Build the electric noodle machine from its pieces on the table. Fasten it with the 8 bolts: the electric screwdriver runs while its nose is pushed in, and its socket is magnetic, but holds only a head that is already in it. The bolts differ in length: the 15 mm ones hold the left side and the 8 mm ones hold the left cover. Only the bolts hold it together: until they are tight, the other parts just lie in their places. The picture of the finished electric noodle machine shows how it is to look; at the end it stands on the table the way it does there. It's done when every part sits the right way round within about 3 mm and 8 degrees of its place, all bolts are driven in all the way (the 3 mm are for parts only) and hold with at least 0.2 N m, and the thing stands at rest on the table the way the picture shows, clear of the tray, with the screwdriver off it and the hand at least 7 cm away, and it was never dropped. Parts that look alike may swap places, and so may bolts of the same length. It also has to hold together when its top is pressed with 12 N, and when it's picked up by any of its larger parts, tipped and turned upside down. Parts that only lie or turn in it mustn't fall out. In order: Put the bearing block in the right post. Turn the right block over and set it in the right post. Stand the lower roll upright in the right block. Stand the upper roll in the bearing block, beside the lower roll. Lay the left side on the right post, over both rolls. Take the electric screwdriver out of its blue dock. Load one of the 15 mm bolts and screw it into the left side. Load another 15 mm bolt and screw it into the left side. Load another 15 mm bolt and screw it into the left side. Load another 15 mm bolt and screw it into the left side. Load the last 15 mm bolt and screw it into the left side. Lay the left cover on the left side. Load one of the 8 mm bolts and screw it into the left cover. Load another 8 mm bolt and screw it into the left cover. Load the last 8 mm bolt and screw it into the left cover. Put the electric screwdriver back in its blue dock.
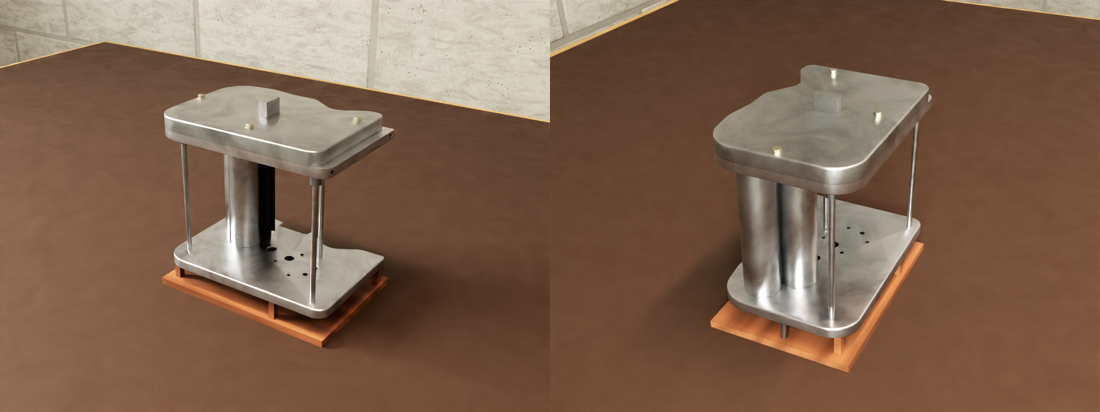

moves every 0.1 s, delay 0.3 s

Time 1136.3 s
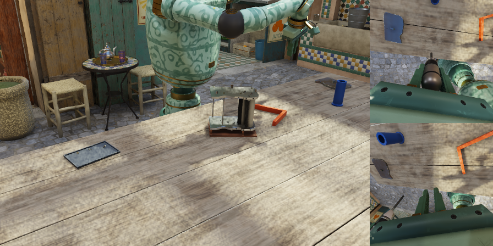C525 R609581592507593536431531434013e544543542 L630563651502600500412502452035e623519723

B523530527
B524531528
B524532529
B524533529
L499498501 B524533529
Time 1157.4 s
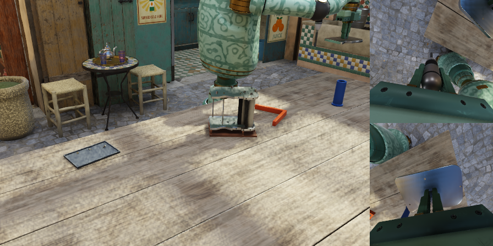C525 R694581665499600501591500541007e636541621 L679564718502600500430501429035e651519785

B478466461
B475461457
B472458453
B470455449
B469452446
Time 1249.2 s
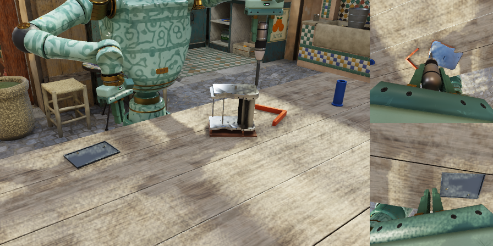C525 R446617503508600497434503425007e375553528 L563556533501600499400501494035e569517605

R488507496500534502500
R489507495500534501500
R489509496500534501500
R489509496499534501500 L499498501
R489510495498535501500
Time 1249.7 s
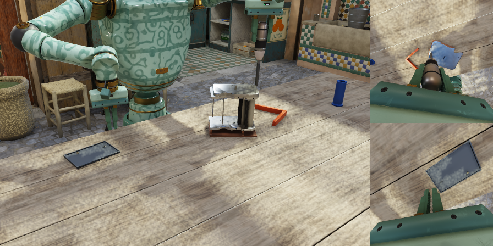C525 R439622501502600495401501485007e374553529 L563556533501600499400501494035e569517605

R489510495498535501500
R488511496498534501500
R489512497498529501500
R491512497498523500500
R495511499499515500500
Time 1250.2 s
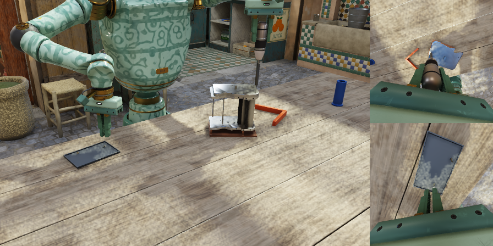C525 R434628499496600493409500541007e373553530 L563556533501600499400501494035e570517605

R497510500500508500500
R499507500
R500504500
R500503500
hold
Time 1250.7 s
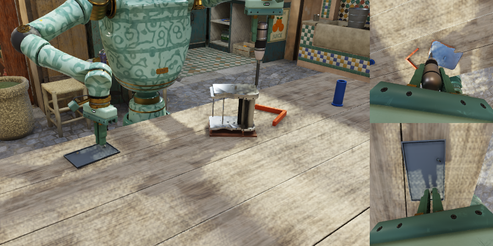C525 R432634498494600493422500563007e373555530 L563556533501600499400501494035e570517605

R499501501
R500500501499500500500
hold
R500499500
hold
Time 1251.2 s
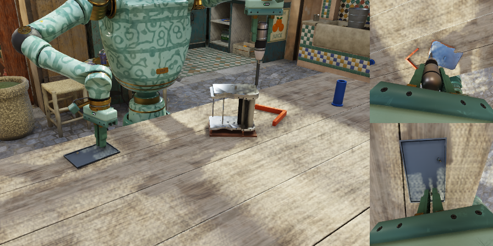C525 R432635499494600492422500562007e374556531 L563556533501600499400501494035e570517605

hold
hold
hold
hold
hold
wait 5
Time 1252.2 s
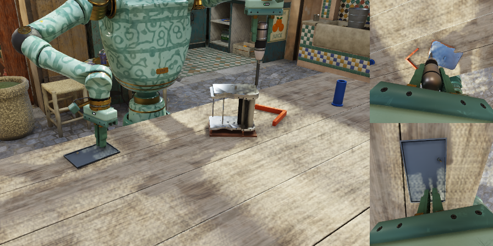C525 R432635498494599492422500562007e374556530 L563556533501600499400501494035e570517605

hold
hold
hold
hold
hold
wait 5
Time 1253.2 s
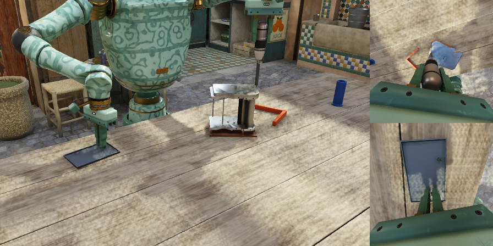C525 R432635498494599492422500562007e374556530 L563556533501600499400501494035e570517605

hold
hold
hold
hold
hold
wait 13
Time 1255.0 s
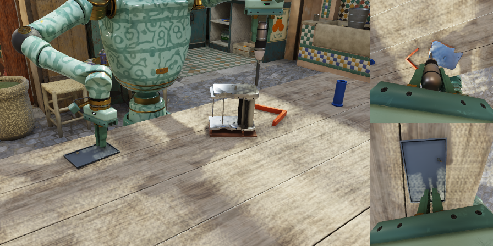C525 R432635498494600492422500562007e374556530 L563556533501600499400501494035e570517605

hold
hold
hold
hold
hold
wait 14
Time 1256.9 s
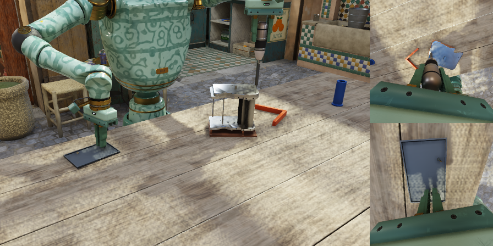C525 R432635498494600492422500562007e374556530 L563556533501600499400501494035e570517605

L500499502
L500501502
L500503501
L500503500
L499501501
L499501501
L499501501
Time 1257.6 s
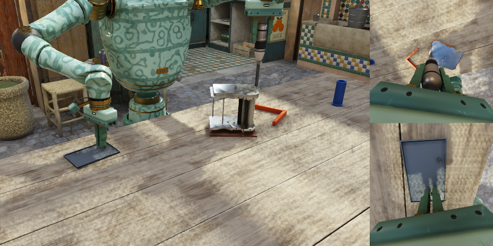C525 R432634498494599492422500562007e374556530 L563558534501600499400501494035e570518605

L500502501
hold
L500498501
hold
hold
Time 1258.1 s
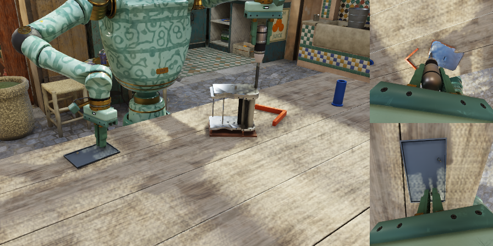C525 R432634498494599492422501562007e374556531 L563559534501600499400501493035e571518605

hold
hold
hold
hold
hold
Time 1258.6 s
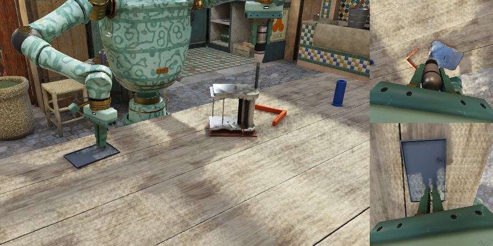C525 R432635498494600492422500562007e374556530 L563559534501600499400501494035e570518605

L500501500
L500504500
L499506501
hold
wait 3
L500503500
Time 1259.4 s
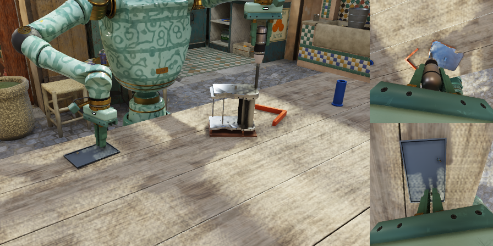C525 R432634499494599492422501562007e374556531 L563560534502600499400502493035e571519605

hold
hold
L500504501
hold
L500504500
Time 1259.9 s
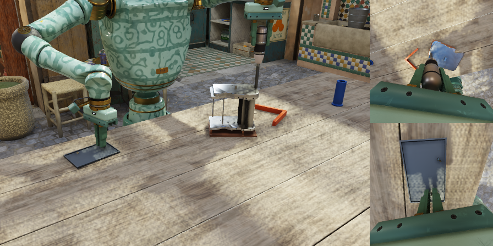C525 R432634499494600492422501562007e374556531 L563560534502600499400501493035e570519605

L500504500
hold
L500504500
hold
L500504500
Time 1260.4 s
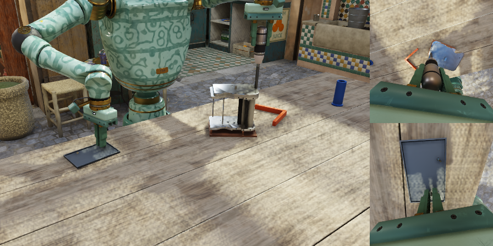C525 R432634498494599492422501562007e374556531 L563560534502600499400502493035e571519605

hold
L500505501
hold
hold
hold
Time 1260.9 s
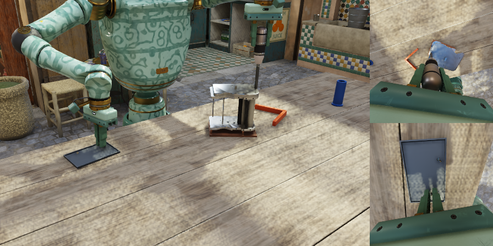C525 R432634499494599492422501562007e374556530 L563560534502600499400502494035e571519605

L500504500
hold
hold
L500505500
hold
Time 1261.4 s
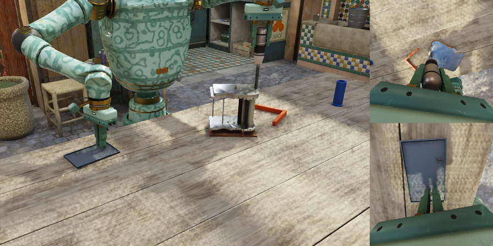C525 R432634499494599492422501562007e374556530 L563561534502600499400501493035e571519605

hold
hold
hold
hold
hold
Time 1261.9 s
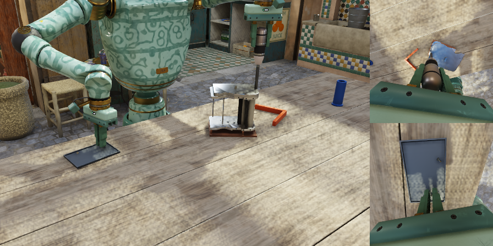C525 R432634499494599492422501562007e374556530 L563561534502600499400501493035e571519605

hold
hold
hold
hold
hold
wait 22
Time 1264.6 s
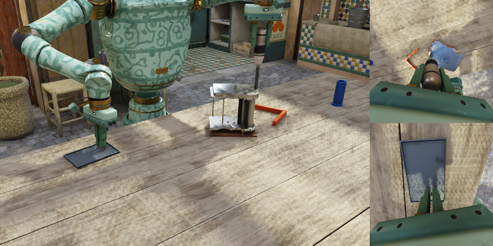C525 R432634499494599492422501562007e374556530 L563561534502600499400502493035e571520605

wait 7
R500500500
R500502499
R500503498
R500504499
R501503500
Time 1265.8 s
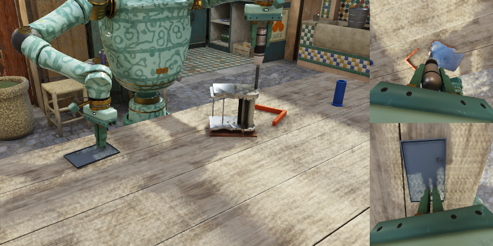C525 R432635498494599492422501562007e374556530 L563561534502600499400502493035e571520605

R501503500
R501503500
R500502500
hold
R500500500500500500503
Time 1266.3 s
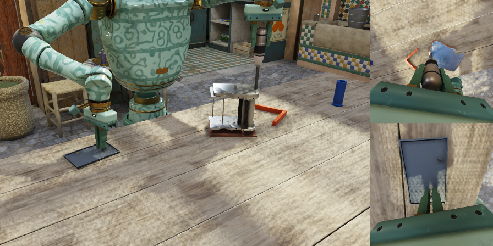C525 R432636498494600492422501562007e374557530 L563561534502600499400502493035e571520605

R500500500500500500503
R500500500500500500496
hold
hold
hold
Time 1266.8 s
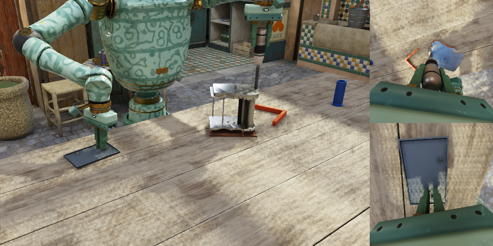C525 R432637498494600492422501562010e374557530 L563561534502600499400502493035e571520605

R500500500500500500495
hold
hold
hold
hold
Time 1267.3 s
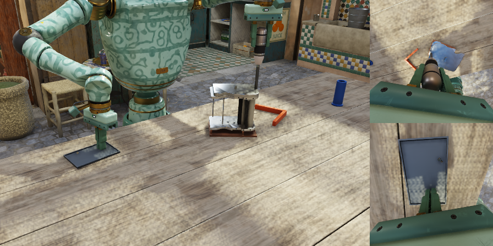C525 R432637498494600492422501562001e374557530 L563561534502600499400502493035e571520605

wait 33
R500496500
R500490500499500501500
R504482502500500499500
R512477506503502497500
R520475510505503494500 L500500501
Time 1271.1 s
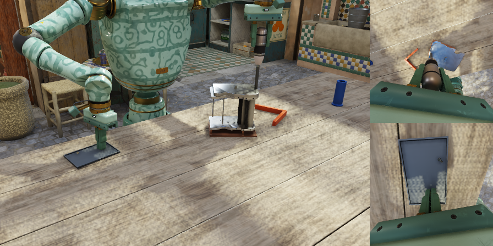C525 R432636498494599492422501562001e374556530 L563561534502600499400502493035e571520605

R529475514507504491500 L500495501
R537474517509506489500 L495489501499501501500
R543472519511507488500 L488482501498504502500
R545471520512507487500 L475478501496508506500
R545470520512507486500 L464482501493512509500
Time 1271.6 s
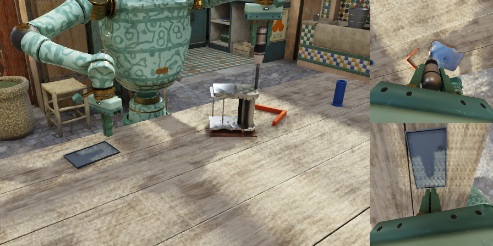C525 R444622504506600501426504568001e375554529 L563559534502600499400502494035e571518605

R545469520512507486500 L455488500490515510500
R544469521513507487500 L448493501489517511500
R542470521513506487500 L444498501487518512500
R540471519512506488500 L443501500486518511500
R532476516511505490500 L446503500486517510500
